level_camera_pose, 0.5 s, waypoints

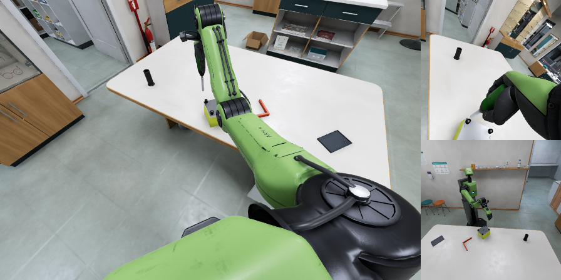R -39 367 634, 2 100 0, -22 1 97, 28, tips 15 24 124, 24 67 125, 6 67 125, -10 43 55. Base. Head -22 56. Camera 1435, 0 83 56, 100 0 0
R490592409502600500478501597028t500500500i500500500m500500500r500500500 B500500500 E500500

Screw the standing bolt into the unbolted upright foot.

R485592408501600499474501597013t503532488i498483494m500483494 B408503457 E500499
